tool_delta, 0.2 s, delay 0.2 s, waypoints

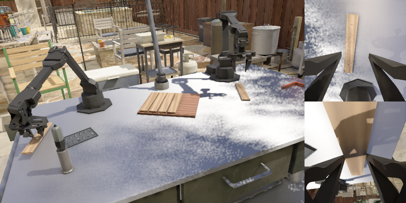R -566 531 900, -6 87 49, -100 -2 -8, 41. L 483 430 1310, 0 100 -9, -99 1 11, 54. Camera 574, -3 41 91, 100 8 0

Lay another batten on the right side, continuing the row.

R500421487512504536496 L491481570499493504500
